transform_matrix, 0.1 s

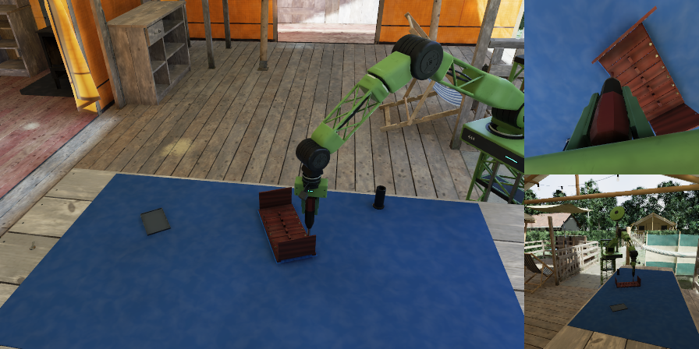R 1057 41 161, 2 2 -100, 83 -56 0, 34. Base. Camera 1643 1026 1097, -32 -77 -56, -92 40 -3
matrix: 0.559 0.829 0.018 1.057 0.829 -0.559 0.021 0.041 0.027 0.003 -1.000 0.161; gripper: 0.034
base: 0.000 0.000 0.000

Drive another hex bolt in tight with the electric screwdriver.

matrix: 0.560 0.829 0.019 1.057 0.828 -0.560 0.021 0.041 0.028 0.004 -1.000 0.156; gripper: 0.001
